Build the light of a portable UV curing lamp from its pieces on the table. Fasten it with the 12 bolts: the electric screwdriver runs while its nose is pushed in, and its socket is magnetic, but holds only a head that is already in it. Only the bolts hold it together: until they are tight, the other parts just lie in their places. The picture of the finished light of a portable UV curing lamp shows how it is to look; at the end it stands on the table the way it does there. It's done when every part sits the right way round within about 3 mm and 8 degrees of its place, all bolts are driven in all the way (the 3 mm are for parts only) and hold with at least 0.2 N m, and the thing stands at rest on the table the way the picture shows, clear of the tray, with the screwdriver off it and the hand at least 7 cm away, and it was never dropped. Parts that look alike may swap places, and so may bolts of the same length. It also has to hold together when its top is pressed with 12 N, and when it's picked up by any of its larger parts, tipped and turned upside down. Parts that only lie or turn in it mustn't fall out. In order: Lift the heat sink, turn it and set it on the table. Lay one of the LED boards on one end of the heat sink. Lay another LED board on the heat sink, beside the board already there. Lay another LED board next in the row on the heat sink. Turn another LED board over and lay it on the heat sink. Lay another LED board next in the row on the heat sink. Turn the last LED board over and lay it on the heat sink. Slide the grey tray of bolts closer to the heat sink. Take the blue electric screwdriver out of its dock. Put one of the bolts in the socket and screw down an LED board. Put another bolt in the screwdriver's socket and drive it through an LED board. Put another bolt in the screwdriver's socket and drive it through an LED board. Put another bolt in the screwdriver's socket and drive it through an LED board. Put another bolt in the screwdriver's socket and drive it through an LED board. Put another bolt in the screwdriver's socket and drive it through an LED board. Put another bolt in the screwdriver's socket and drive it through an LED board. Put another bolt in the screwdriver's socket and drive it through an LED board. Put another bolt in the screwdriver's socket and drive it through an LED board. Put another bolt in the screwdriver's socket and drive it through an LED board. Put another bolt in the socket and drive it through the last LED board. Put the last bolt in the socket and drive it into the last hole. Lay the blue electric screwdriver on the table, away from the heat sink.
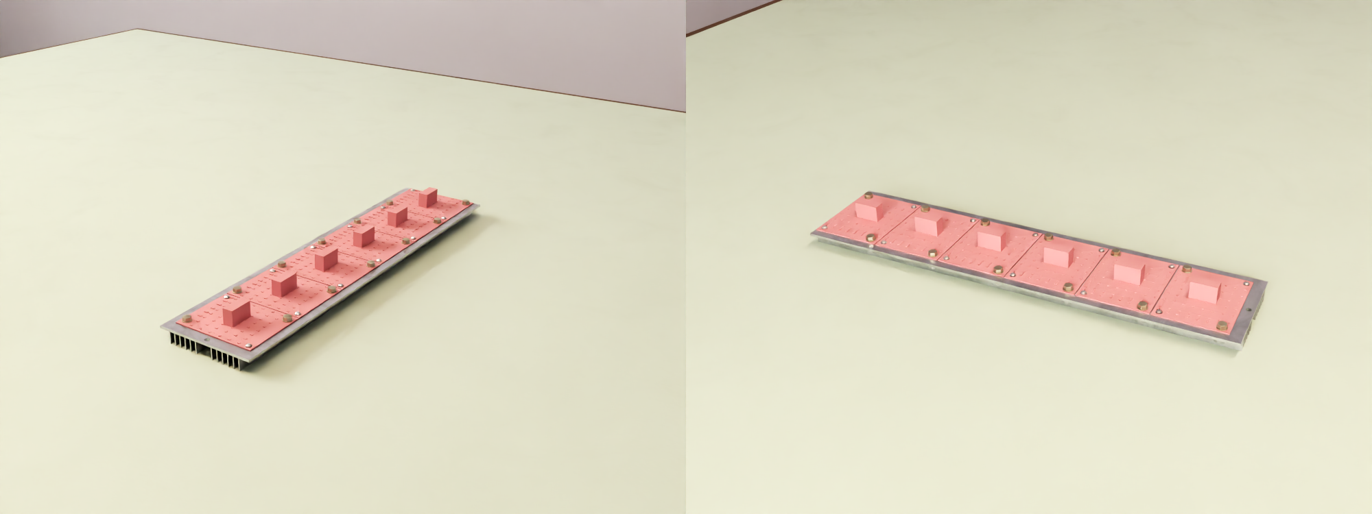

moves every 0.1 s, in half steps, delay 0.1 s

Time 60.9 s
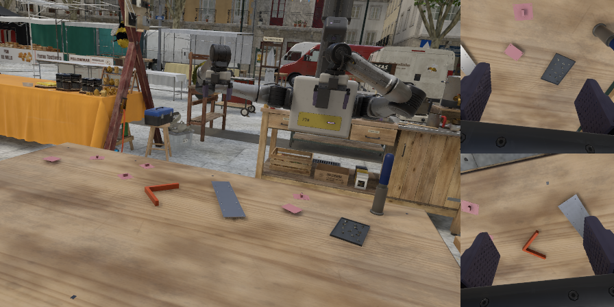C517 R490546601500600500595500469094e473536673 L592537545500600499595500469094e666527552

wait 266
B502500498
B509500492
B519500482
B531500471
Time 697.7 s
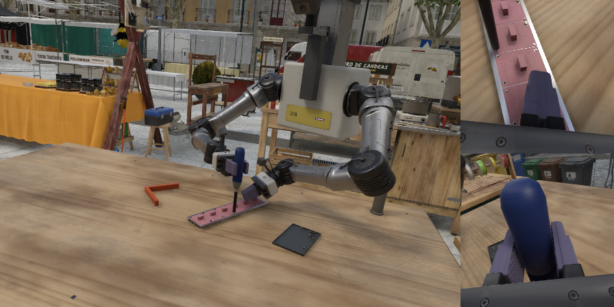C517 R515586491548498413413500452031e476585612 L522619513418549472468500595000e604571462

R500504500
R499502502
R501504503
R500504504499500502500
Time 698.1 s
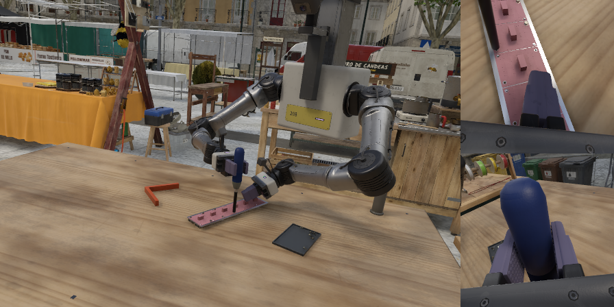C517 R515586491549498413413500451031e476585611 L522619513418549472468500595000e604571462

R503504504
hold
R502504501
hold
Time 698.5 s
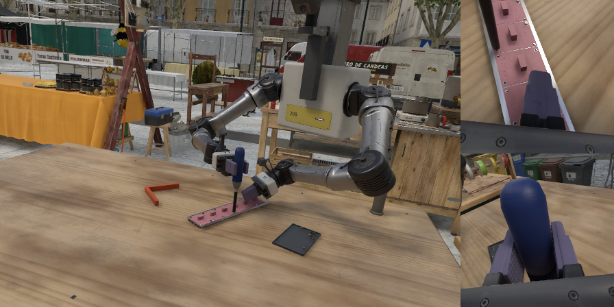C517 R515586491549498413413500451031e476586612 L522619513418549472468500595000e604571462

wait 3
R503506504
R504504502
hold
R504504502
hold
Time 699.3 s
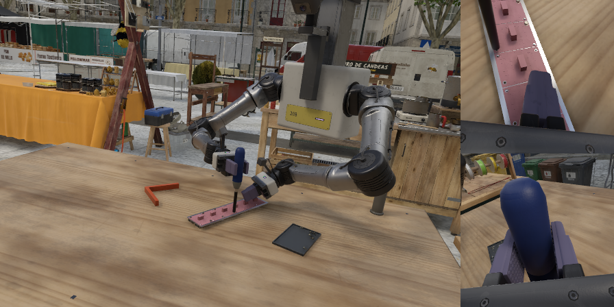C517 R516586491548498413413499452031e476585612 L522619513418549472468500595000e604571462

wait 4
R503506499
R504504497
hold
R502504501
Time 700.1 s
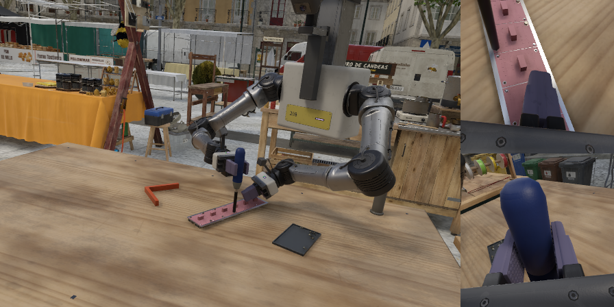C517 R516586491549499413413499451031e476585611 L522619513418549472468500595000e604571463

R501504503
hold
hold
hold
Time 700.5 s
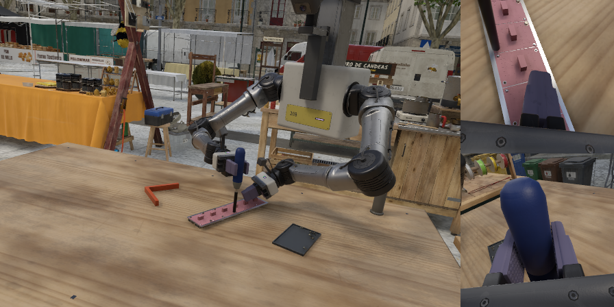C517 R516586491549498413413499452031e476586612 L522619513418549472468500595000e604571462

R501504498
R500504496
R497504496
hold
R498502499
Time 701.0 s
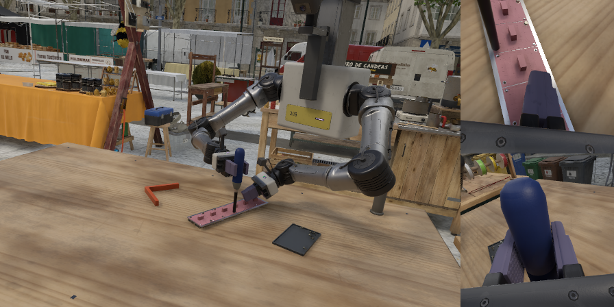C517 R515586491549499413413501451031e476585611 L522619513418549472468500595000e604571463

R498502499
R497502501
R496502503
R498502499
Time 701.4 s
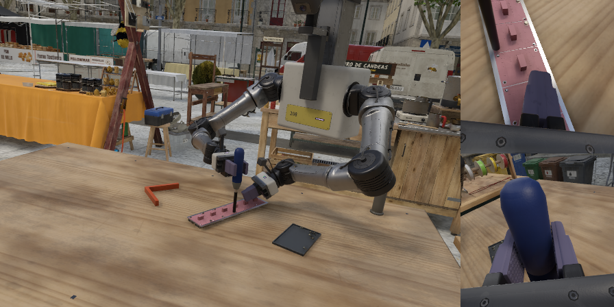C517 R515586491549498413413501451031e476585611 L522619513418549472468500595000e604571462

R501504498
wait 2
R502502501
R499502502
hold
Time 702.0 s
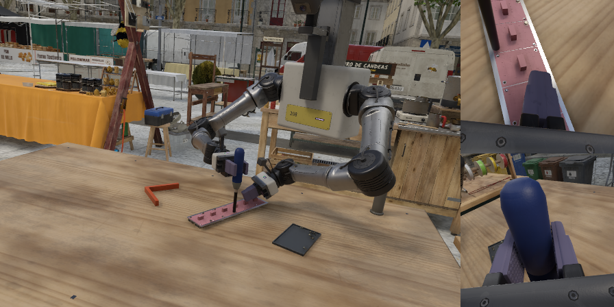C517 R515586491549499413413501451031e476585611 L522619513418549472468500595000e604571463

R496504503
R497504505
hold
R500504504
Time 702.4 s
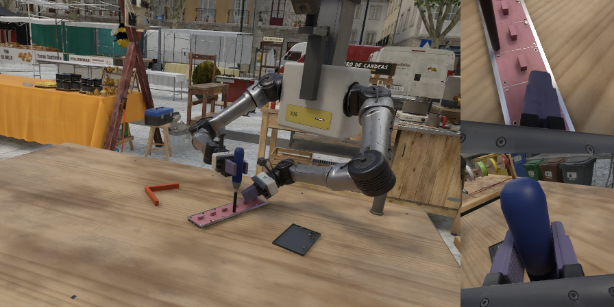C517 R515586491549497413413501451031e476586612 L522619513418549472468500595000e604571462

R500504504
hold
R500504504
R502506505
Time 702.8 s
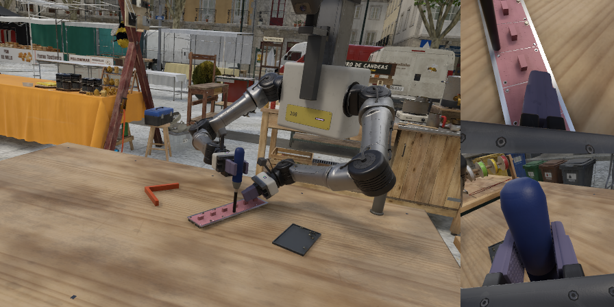C517 R515586491549497413413500451031e477587612 L522619513418549472468500595000e604571462

R503506504
R502506501
R501504503
hold
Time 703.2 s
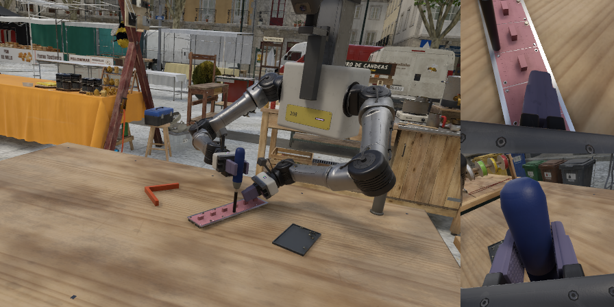C517 R516586491549497413413499451031e476587612 L522619513418549472468500595000e604571462

R502506505
hold
R501506503
hold
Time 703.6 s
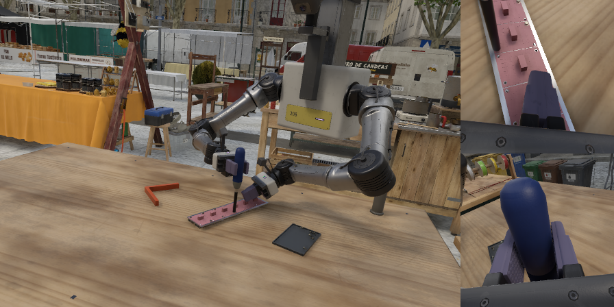C517 R516586492548497413413499452031e477587612 L522619513418549472468500595000e604571462

R503506499
R504506502
R504504502
hold
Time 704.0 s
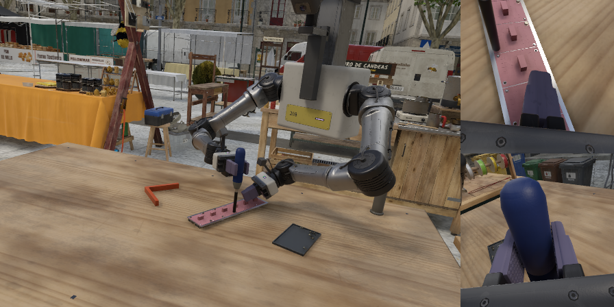C517 R516586491548498413413499452031e476586612 L522619513418549472468500595000e604571463

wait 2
R504506502
R503506499
R504504497
R504504500
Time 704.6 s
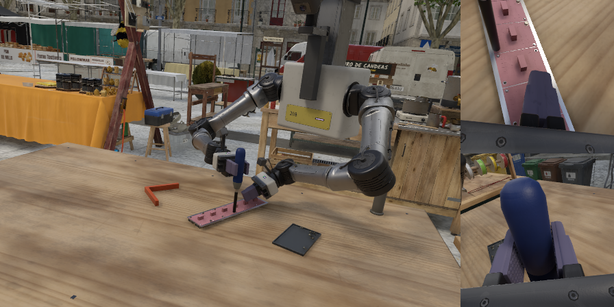C517 R516586491548498413413499452031e476586612 L522619513418549472468500595000e604571463

hold
hold
R504504502
hold
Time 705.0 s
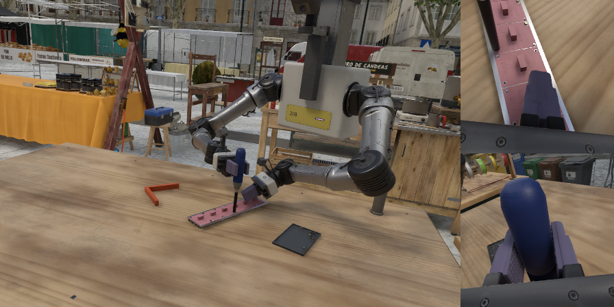C517 R516586491548499413413499452031e476586611 L522619513418549472468500595000e604571463

hold
hold
hold
hold
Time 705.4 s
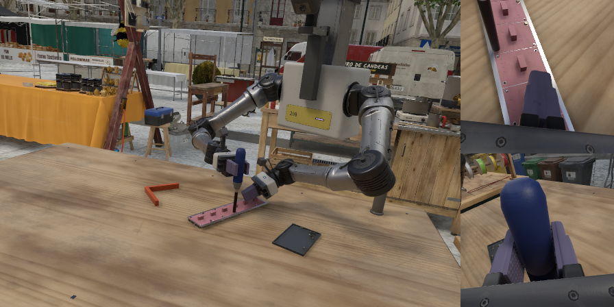C517 R516586491548499413413499452031e476586612 L522619513418549472468500595000e604571463

R503504499
R502504496
R503504495
hold
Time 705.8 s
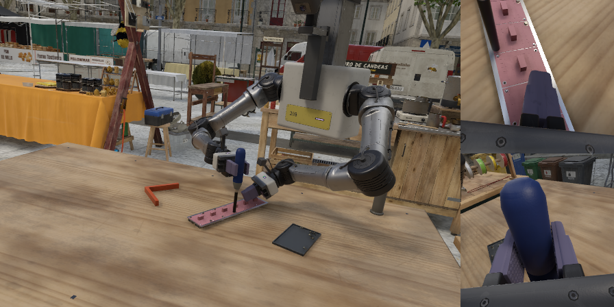C517 R516586491549499413413499451031e476585611 L522619513418549472468500595000e604571463

R502502496
R500502496
hold
hold
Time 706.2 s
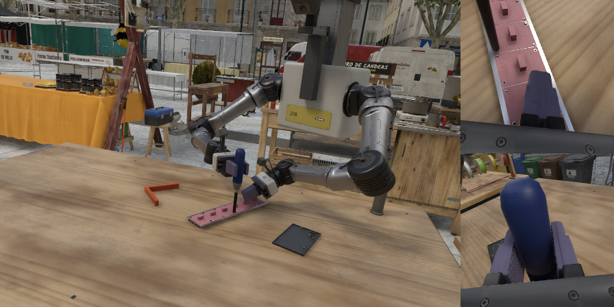C517 R516586490549500413413500451031e475585611 L522619513418549472468500595000e604571463

R499500497
R497500496
R496502498
hold
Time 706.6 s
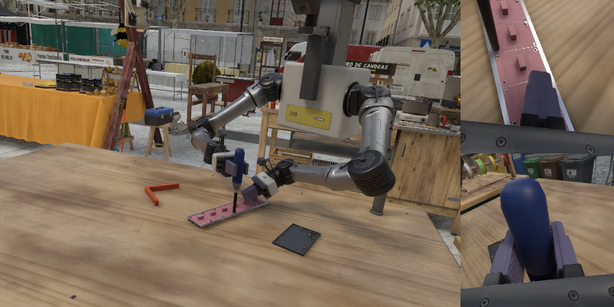C517 R515586490549499413413501451031e475585611 L522619513418549472468500595000e604571463

R496502498
R498500499
R500502500
hold
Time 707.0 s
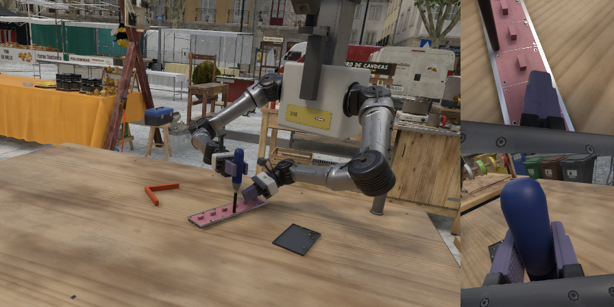C517 R515586490549499413413502451031e476585611 L522619513418549472468500595000e604571462

hold
hold
R500502500
R497502501
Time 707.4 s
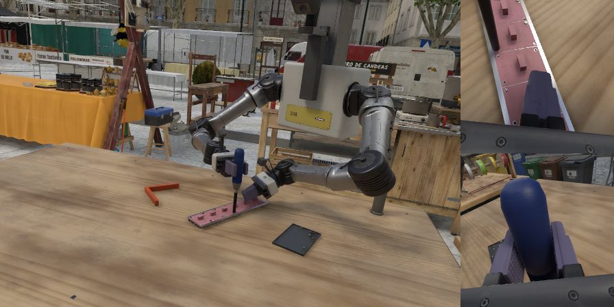C517 R515586490549499413413501451031e476586611 L522619513418549472468500595000e604571462

R495502502
R495504502
R495504504498500504500
hold
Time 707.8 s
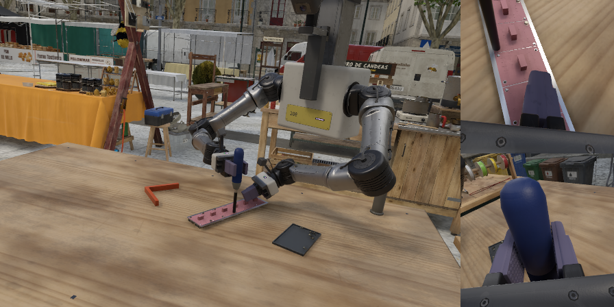C517 R515586491549498413413501451031e476586612 L522619513418549472468500595000e604571462

R495504504
R497504505
hold
R500506504
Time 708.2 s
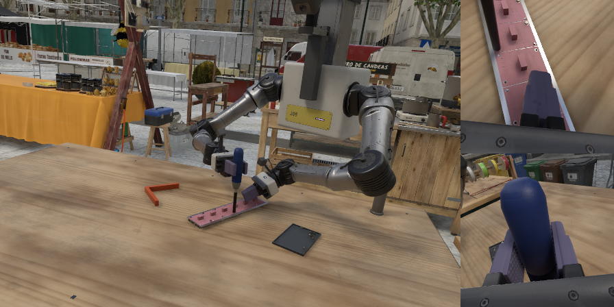C517 R515586491549497413413501451031e477587612 L522619513418549472468500595000e604571462

R500506504
R502506505
R502506505
hold
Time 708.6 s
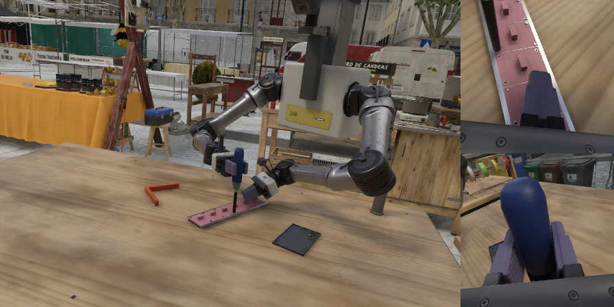C517 R515586492549496413413500451031e477588613 L522619513418549472468500595000e604571462

R503506504
R505506503
R506506501
hold
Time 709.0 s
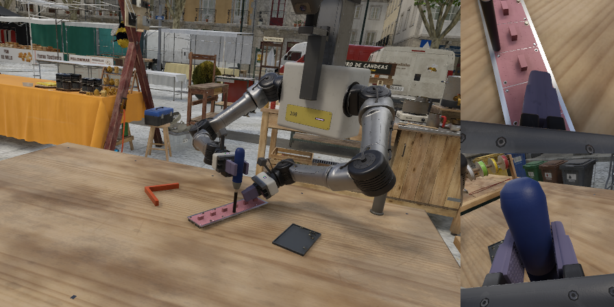C517 R516586492549497413413499451031e477587612 L522619513418549472468500595000e604571463

hold
hold
hold
hold
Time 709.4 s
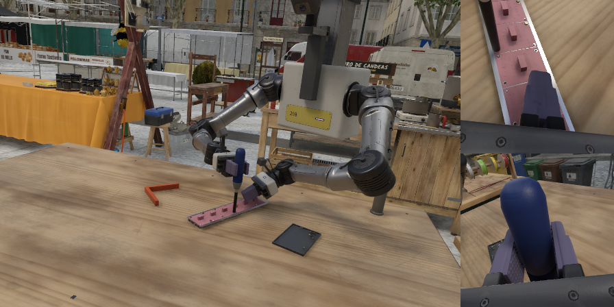C517 R516586491549498413413499451031e477587612 L522619513418549472468500595000e604571463

hold
hold
R503506499
R504506497
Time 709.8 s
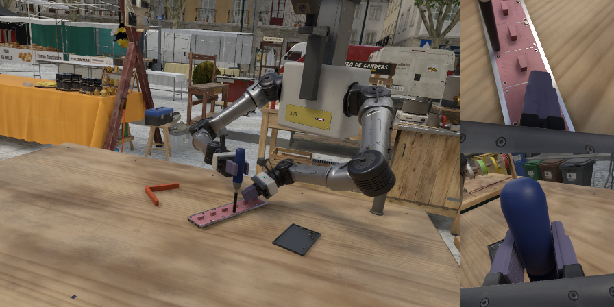C517 R516586491549498413413499451031e477587612 L522619513418549472468500595000e604571463

R504504500
R504504505
R504504505
hold
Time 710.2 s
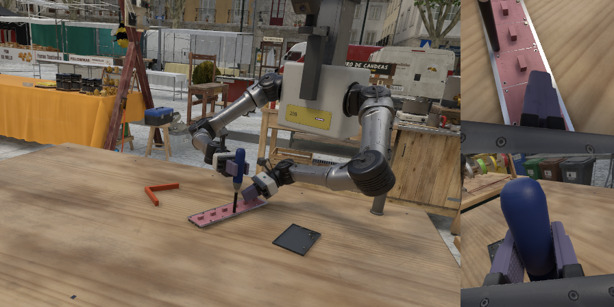C517 R516586491549498413413499451031e476586612 L522619513418549472468500595000e604571463

hold
hold
R504506502500500500500
hold
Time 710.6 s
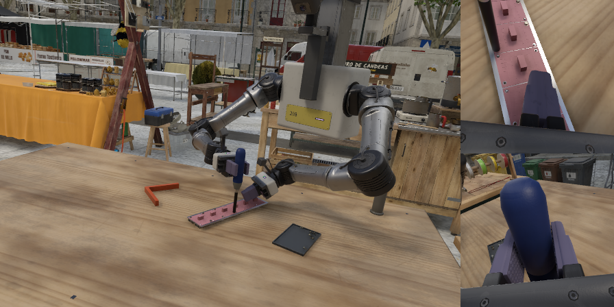C517 R516586491549498413413498451031e476586612 L522619513418549472468500595000e604571462

R502508501
R502506501501500503500
hold
R501506503
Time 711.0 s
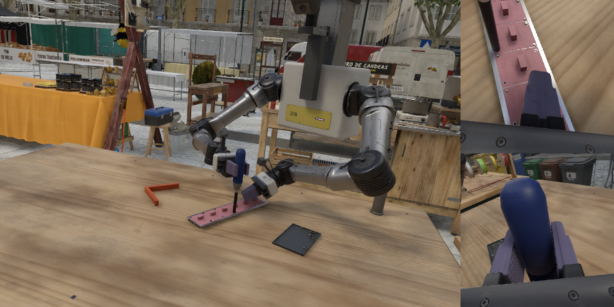C517 R516587491549498413413498451031e476587612 L522619513418549472468500595000e604571463

hold
R499504502
hold
hold
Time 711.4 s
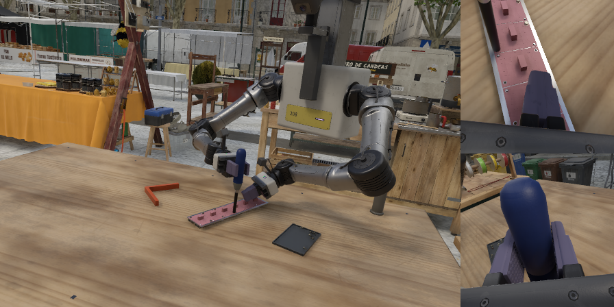C517 R516587491549498413413498451031e476586612 L522619513418549472468500595000e604571462

R501506503
hold
hold
R502504501
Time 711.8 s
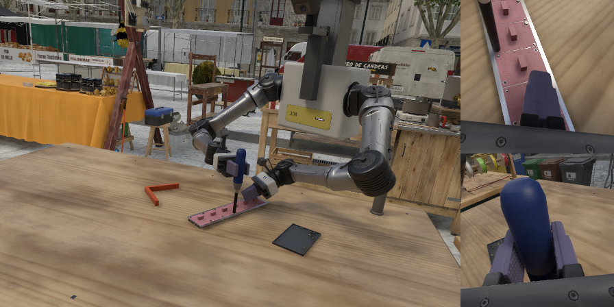C517 R516587491549498413413497451031e476587612 L522619513418549472468500595000e604571463

hold
hold
hold
hold
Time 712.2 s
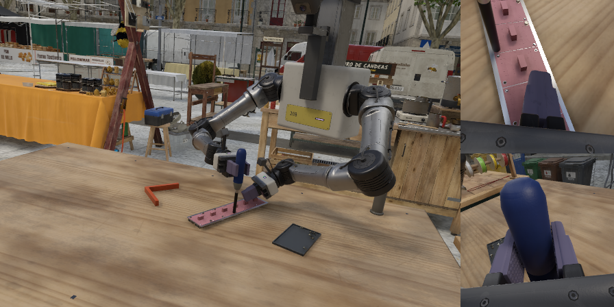C517 R516587491549499413413497451031e476586612 L522619513418549472468500595000e604571463

hold
R500504500
R498504499
R497504501
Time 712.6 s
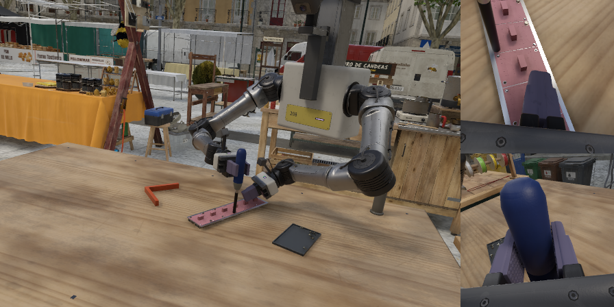C517 R516587491549499413413497451031e476586612 L522619513418549472468500595000e604571463

R497504501500500500500
hold
R499504502
hold
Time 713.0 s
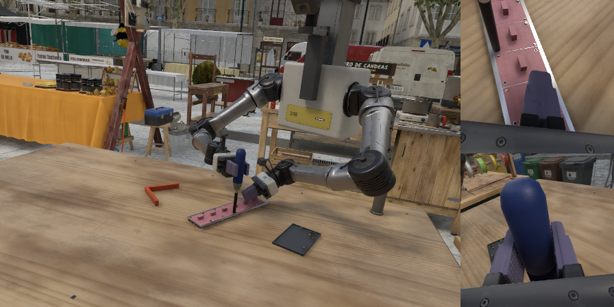C517 R516587491549499413413498451031e476586612 L522619513418549472468500595000e604571462

hold
Re605614505
hold
hold
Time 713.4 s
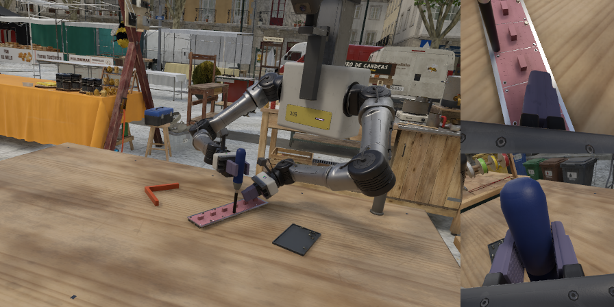C517 R517586491550498414414497450031e479589612 L522619513418549472468500595000e604571462

hold
hold
hold
hold
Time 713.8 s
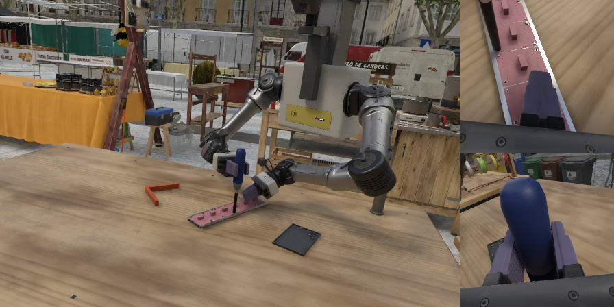C517 R516586491549498413413499451031e490601612 L522619513418549472468500595000e604571463

hold
R500498500
R500494500
hold
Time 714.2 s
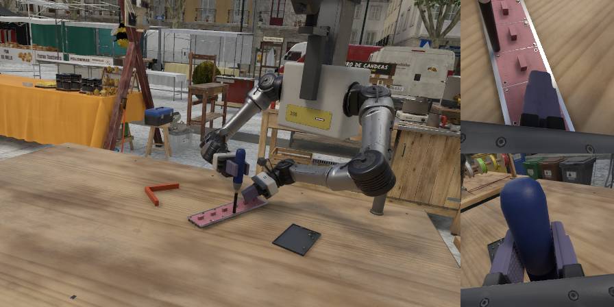C517 R516586491549498413413498451031e489601612 L522619513418549472468500595000e604571463

R501496503
hold
R499498502
R497500501
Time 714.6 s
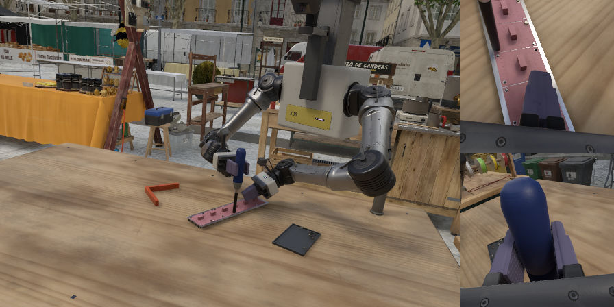C517 R516586491549498413413498451031e489600612 L522619513418549472468500595000e604571463

hold
R498500499
R499500497
R503500499
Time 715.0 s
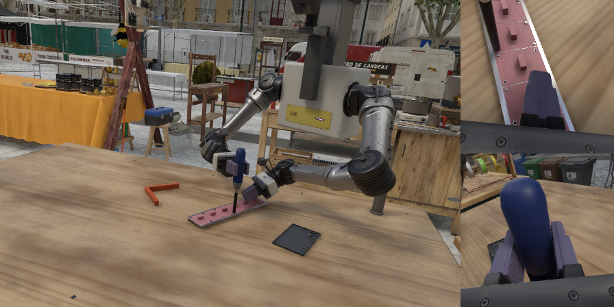C517 R516586491549498413413498451031e489601612 L522619513418549472468500595000e604571463

R504500500
R503500504
R500500504
R497500505
